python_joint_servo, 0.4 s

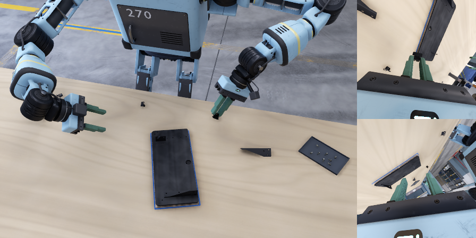R joints 86 21 -67 62 -65 91 -62, 514 -61 168, -46 63 -63, -89 -28 37, 50. L joints 88 90 -96 137 67 -38 -100, 350 294 135, 36 -41 -84, 37 -76 54, 17. Torso joints 454. Base. Camera 1184 347 959, -67 -15 -72, -23 97 1
right.servo_j([1.500, 0.374, -1.162, 1.079, -1.139, 1.586, -1.074])
right.gripper.move(0.050)
left.servo_j([1.542, 1.575, -1.674, 2.399, 1.168, -0.664, -1.743])
left.gripper.move(0.017)
torso.move(0.454)
base.move(0.000, 0.000, 0.000)

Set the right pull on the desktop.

right.servo_j([1.546, 0.236, -1.142, 0.812, -1.183, 1.694, -1.625])
left.servo_j([1.439, 1.352, -1.654, 2.365, 0.692, -0.478, -1.682])
left.gripper.move(0.013)
